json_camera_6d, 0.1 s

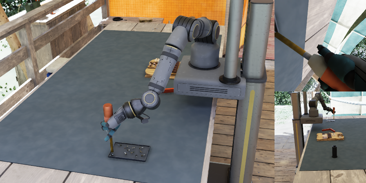R -139 124 1304, -76 15 64, -50 50 -71, 0, tips 57 79 66, 18 26 69, 4 20 58. Base. Camera 831, -4 -89 -46
{"arm": {"position": [-0.139, 0.124, 1.304], "rotation": [0.428, 0.851, 0.303, -0.496, 0.501, -0.709], "gripper": 0.000, "thumb": [0.057, 0.079, 0.066], "index": [0.018, 0.026, 0.069], "middle": [0.004, 0.020, 0.058]}, "base": [0.000, 0.000, 0.000]}

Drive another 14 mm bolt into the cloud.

{"arm": {"position": [-0.144, 0.108, 1.315], "rotation": [0.450, 0.874, 0.183, -0.490, 0.413, -0.768], "gripper": 0.000, "thumb": [0.054, 0.080, 0.068], "index": [0.017, 0.026, 0.062], "middle": [0.005, 0.025, 0.051]}, "base": [0.000, 0.000, 0.000]}
